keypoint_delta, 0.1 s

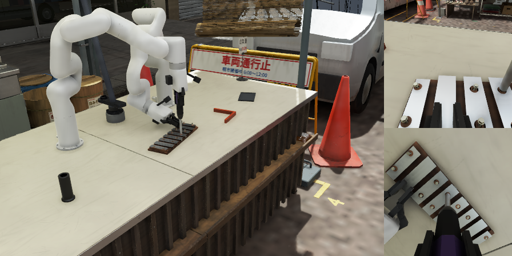R -76 562 1574, 0 100 -1, 39 -1 -92, 28. L -102 715 1672, 85 37 -38, -40 0 -91, 13. Camera 757, -1 41 91, 100 3 0

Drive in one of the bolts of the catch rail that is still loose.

R499505500512501473490501525 L501506501498504501498503500
